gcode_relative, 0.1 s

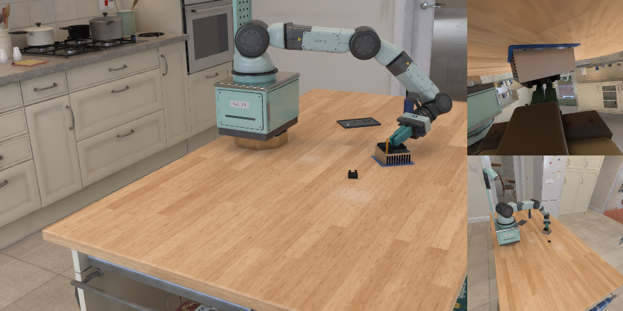R 485 20 68, -35 -87 -34, 93 -37 0, 6. Camera 955 -1665 642, -51 79 -34, 85 53 -4

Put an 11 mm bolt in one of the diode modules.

G91 G1 X0.0 Y0.0 Z0.0 A0.0 B0.0 C0.0 S20.4
